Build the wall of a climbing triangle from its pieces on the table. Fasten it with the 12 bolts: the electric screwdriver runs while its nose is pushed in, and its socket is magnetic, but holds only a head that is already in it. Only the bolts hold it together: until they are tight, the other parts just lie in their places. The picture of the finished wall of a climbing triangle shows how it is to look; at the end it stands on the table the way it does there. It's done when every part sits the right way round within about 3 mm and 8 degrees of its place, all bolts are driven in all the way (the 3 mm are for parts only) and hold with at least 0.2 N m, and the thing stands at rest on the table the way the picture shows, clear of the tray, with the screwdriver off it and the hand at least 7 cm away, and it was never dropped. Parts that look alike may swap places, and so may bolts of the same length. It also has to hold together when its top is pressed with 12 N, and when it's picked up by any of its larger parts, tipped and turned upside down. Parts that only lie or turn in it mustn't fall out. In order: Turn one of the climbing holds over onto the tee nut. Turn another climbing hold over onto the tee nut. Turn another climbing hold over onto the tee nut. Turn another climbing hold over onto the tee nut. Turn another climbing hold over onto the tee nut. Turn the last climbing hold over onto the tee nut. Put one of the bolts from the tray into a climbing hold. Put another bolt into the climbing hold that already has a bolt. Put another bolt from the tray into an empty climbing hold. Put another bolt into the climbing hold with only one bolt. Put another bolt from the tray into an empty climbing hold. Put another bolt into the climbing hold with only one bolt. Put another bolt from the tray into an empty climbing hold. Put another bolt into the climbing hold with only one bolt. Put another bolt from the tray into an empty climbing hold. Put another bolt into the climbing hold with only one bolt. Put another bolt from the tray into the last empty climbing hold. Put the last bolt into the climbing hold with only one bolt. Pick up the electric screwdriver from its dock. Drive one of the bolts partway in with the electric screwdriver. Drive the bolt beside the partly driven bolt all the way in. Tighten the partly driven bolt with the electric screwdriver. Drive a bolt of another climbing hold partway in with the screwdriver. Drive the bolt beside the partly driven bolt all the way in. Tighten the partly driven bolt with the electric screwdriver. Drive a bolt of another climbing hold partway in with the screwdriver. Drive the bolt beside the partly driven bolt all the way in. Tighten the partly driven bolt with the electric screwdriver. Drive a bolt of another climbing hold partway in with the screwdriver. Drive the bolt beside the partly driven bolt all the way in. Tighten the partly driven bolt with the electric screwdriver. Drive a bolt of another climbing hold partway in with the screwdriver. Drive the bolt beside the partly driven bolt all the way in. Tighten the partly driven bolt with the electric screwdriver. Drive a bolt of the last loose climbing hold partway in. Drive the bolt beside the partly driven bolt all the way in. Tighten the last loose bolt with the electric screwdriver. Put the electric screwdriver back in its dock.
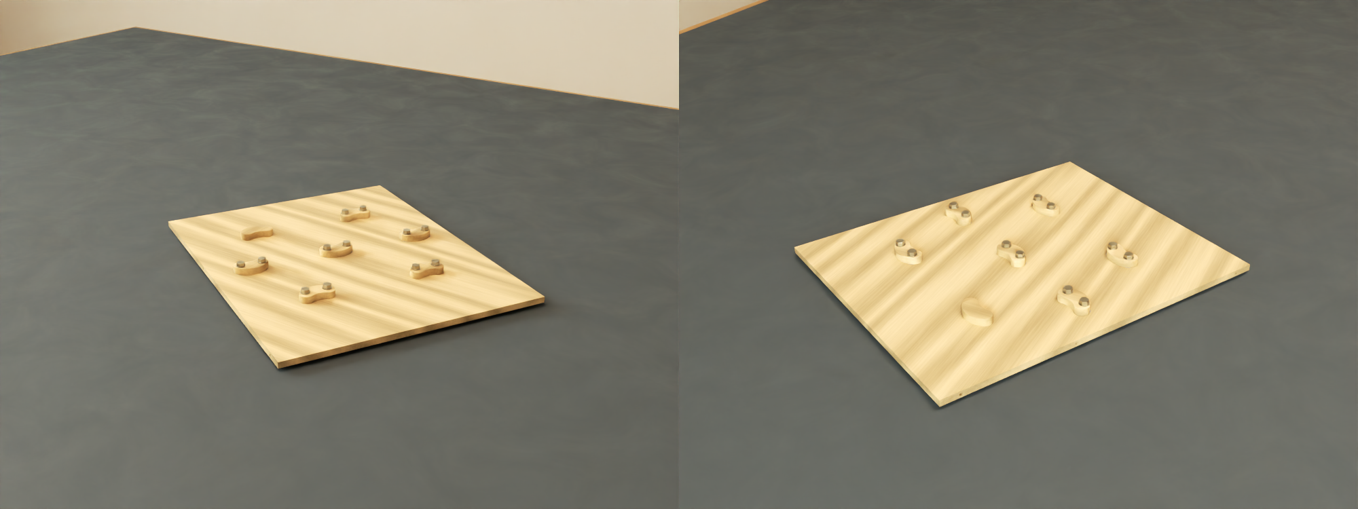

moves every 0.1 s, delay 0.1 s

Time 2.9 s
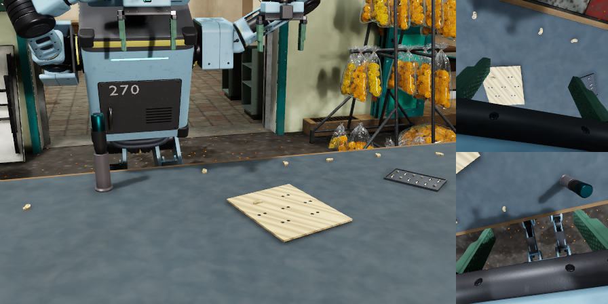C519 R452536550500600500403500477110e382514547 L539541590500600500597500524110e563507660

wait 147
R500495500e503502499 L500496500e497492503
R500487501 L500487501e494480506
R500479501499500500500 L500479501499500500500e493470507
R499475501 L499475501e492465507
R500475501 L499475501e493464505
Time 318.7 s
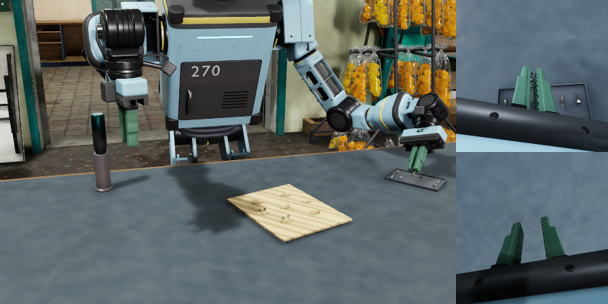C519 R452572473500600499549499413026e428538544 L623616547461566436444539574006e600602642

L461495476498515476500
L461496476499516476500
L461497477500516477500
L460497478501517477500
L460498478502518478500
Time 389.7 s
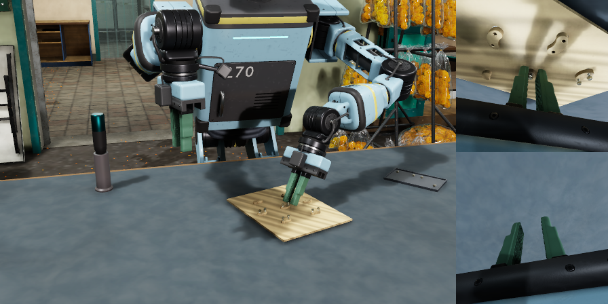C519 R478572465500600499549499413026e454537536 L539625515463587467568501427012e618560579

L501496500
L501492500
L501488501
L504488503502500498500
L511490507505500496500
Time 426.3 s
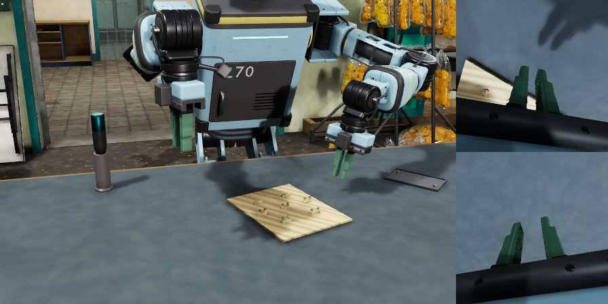C519 R478572465500600499549499413026e454537536 L576616540484599505576515437011e638555592

L545499536525495484500
L545501535524495483500e501493499
L546502532524496482500e499487495
L546502531524497481500e497481491
L545504532523498480500e494481489
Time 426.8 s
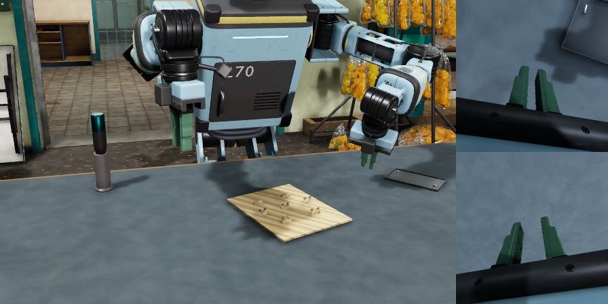C519 R478572465500600499549499413026e454537536 L603616560514584552587515452011e639548591

L543504530521498481500e492484489
L539504526518498482500e491489489
L532505521515499485500e490496490
L522506514511500490500
L513508508506500494500
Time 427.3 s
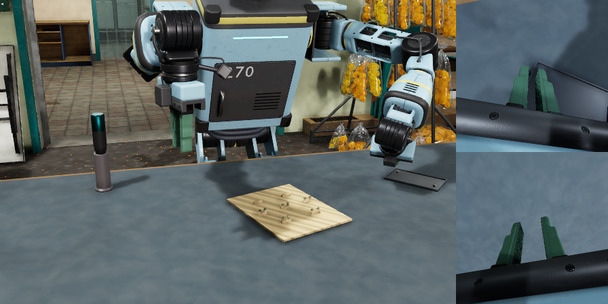C519 R478572465500600499549499413026e454537536 L623618574534555577591502458011e635544586

L506510505
L503509501501501498500
L501507500
L500504500500500500500
L500502500
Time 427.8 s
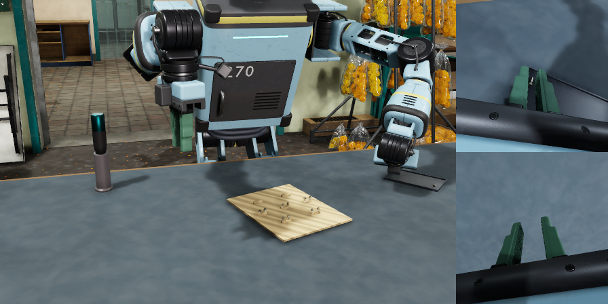C519 R478572465500600499549499413026e454537536 L626622575537550579591500458011e634547586

hold
hold
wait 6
L501501500
L503502499
L503503499
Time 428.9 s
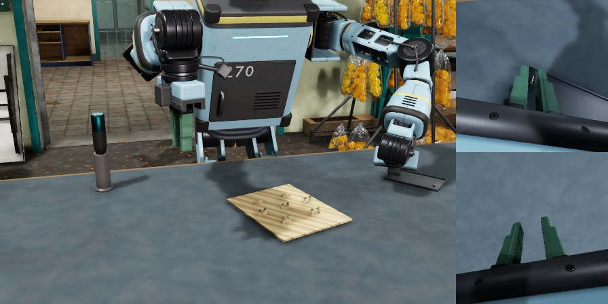C519 R478572465500600499549499413026e454537536 L626623575536550578591500458011e634547586

L501504499
L501503499
L503501499
L503500499
L503500499
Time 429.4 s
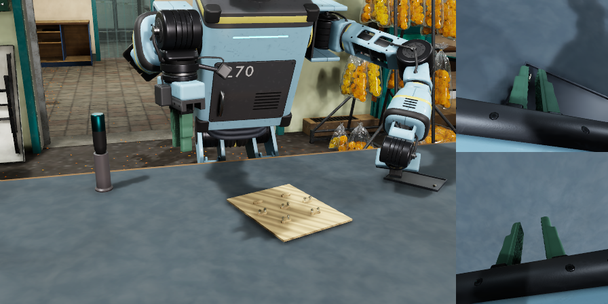C519 R478572465500600499549499413026e454537536 L627624575536550579591500458011e633548586

L502500499
hold
hold
hold
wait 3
L499500500500496500500
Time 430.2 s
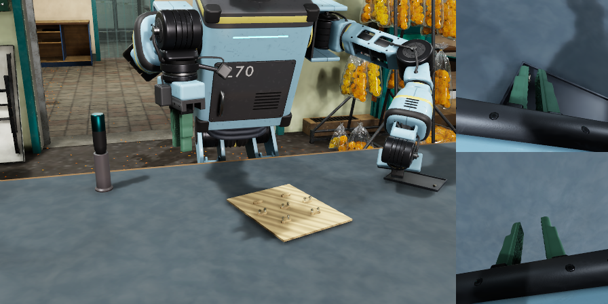C519 R478572465500600499549499413026e454537536 L628624574536550578591500458011e633548586

L497501501500488500500
L497502501500488500500
L499502500500494500500
L500502500
L500503500
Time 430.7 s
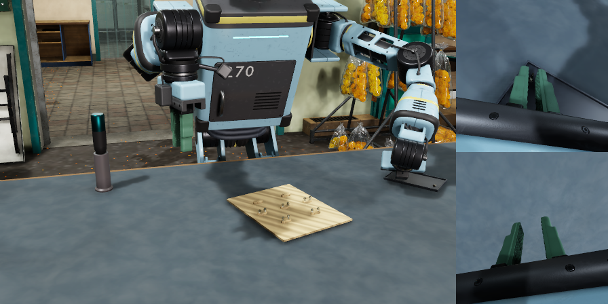C519 R478572465500600499549499413026e454537536 L627625575525550583596500471011e634550586

hold
L500501500500500500497
hold
L500501500500500500497
hold
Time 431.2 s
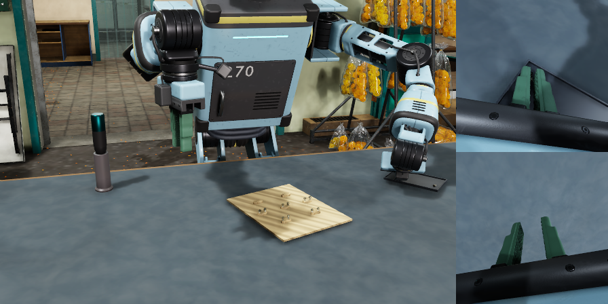C519 R478572465500600499549499413026e454537536 L627625575525550583596500471006e633550586

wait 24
L500498500
L500494500
L500489500
L498488500499500500500
L492488496496499499500
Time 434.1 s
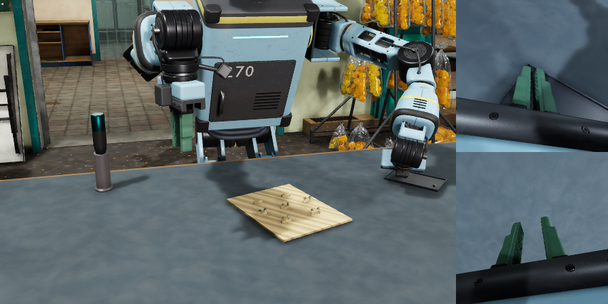C519 R478572465500600499549499413026e454537536 L627622575525550583596500471006e635548587

L484489492492499498500
L472491487487498496500
L462493484482496494500e497485495
L456494481479494494500
L454494479478494495500
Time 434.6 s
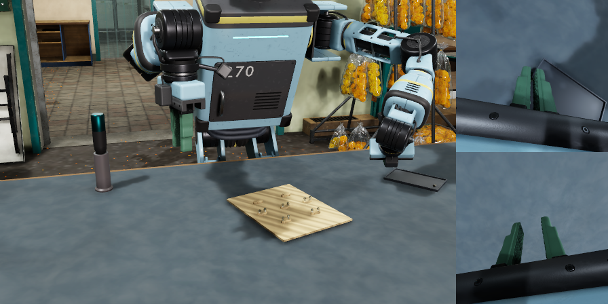C519 R478572465500600499549499413026e454537536 L615618569526564572596488475006e635542586

L453494478478493495500e489487489
L453494477477492496500
L452496477477492497500
L452497477477492498500
L453500478478491499500e480493487
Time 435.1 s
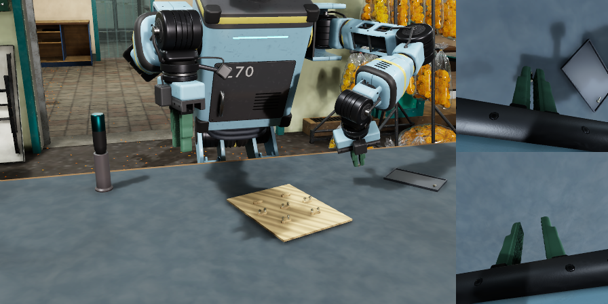C519 R478572465500600499549499413026e454537536 L589615558525587543596474497006e629536580

L454501477478491500500
L454501476478490501500
L453501477478490502500
L453502476477490503500e473498487
L453503476478490503500
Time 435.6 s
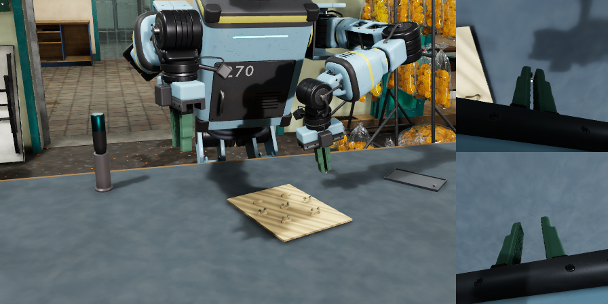C519 R478572465500600499549499413026e454537536 L561615544520598504594480527006e614534572

L454503477479491504500
L457504480481492505500
L465506483484493505500
L475508487488495504500e481507495
L486508492493497502500
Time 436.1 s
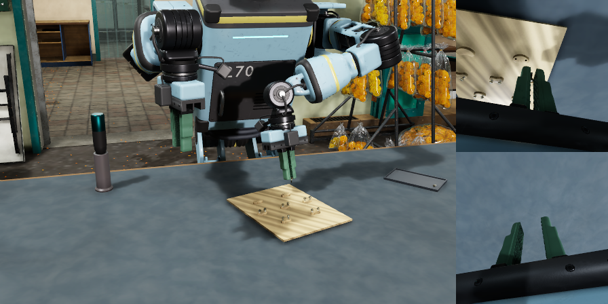C519 R478572465500600499549499413026e454537536 L538617533514595473589500545006e599538567

L494508496496498501500
L499508499
L500507500
L500505500
L500503500
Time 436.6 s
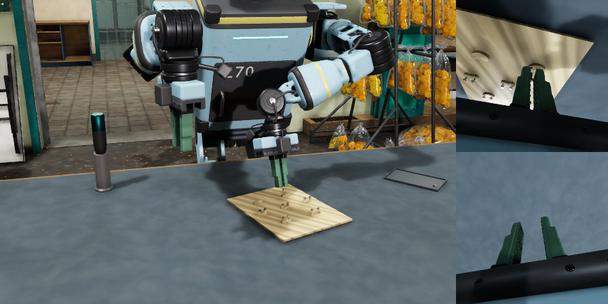C519 R478572465500600499549499413026e454537536 L536621532513594469588503547006e597540567

hold
L500501499
hold
L500500500
hold
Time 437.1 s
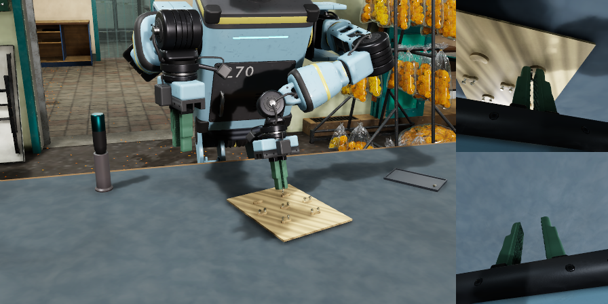C519 R478572465500600499549499413026e454537536 L536622532513594469588503547006e597541567

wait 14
L500501500
L500502499
L499503499
L499503500
hold
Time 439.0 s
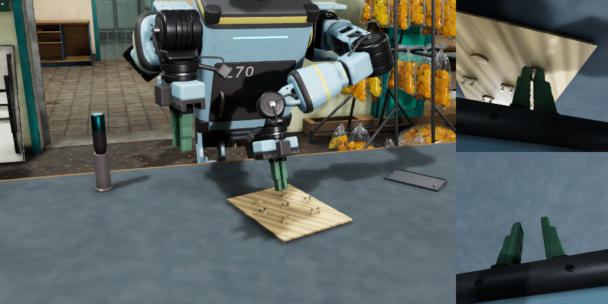C519 R478572465500600499549499413026e454537536 L535623531513594469588503547006e597541567

L500502500
L501503500
L501503500
L500503500
hold
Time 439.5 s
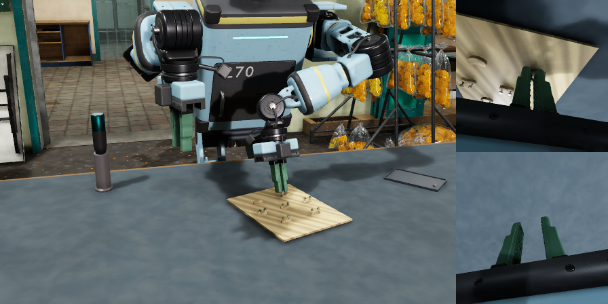C519 R478572465500600499549499413026e454537536 L536624531513594469588503547006e597542567

L500501500
hold
hold
hold
Le513545512
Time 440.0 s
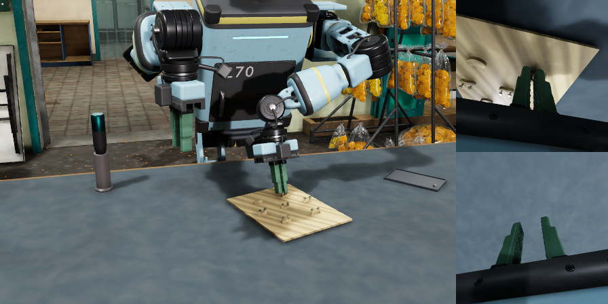C519 R478572465500600499549499413026e454537536 L536625531513594469588503547006e597542567

hold
hold
L500499499
hold
hold
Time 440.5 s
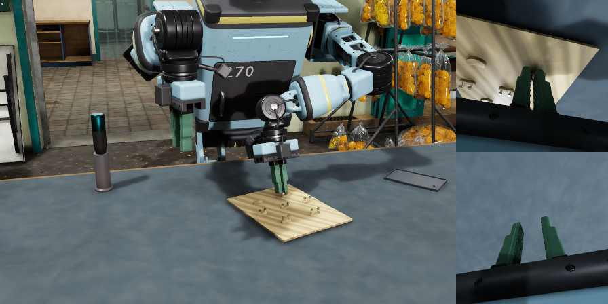C519 R478572465500600499549499413026e454537536 L536625531513594469588503547006e600554570

hold
hold
hold
hold
hold
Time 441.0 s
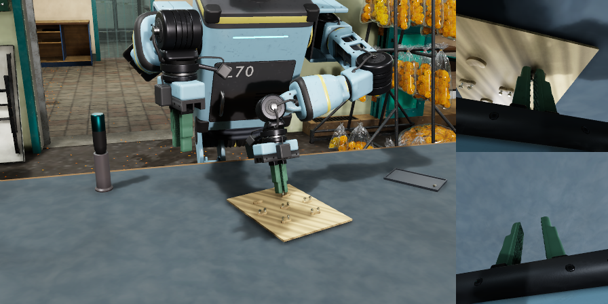C519 R478572465500600499549499413026e454537536 L536625531513594469588503547006e600554570

hold
hold
hold
hold
L500500500500500500506
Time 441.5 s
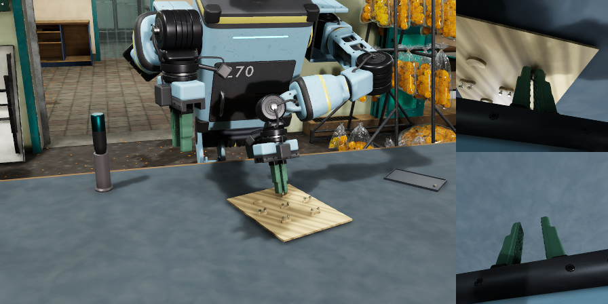C519 R478572465500600499549499413026e454537536 L536625531513594469588503547006e600554570

hold
hold
hold
L500499500
L500496500
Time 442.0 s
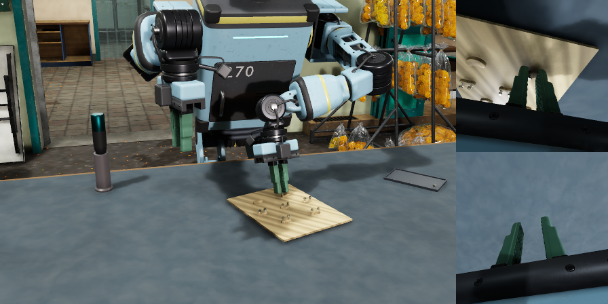C519 R478572465500600499549499413026e454537536 L536625531513594469588503547012e600554570

L500492500
L501489500
L506488500502502499503
L513489501504504496500
L524492503507507493496
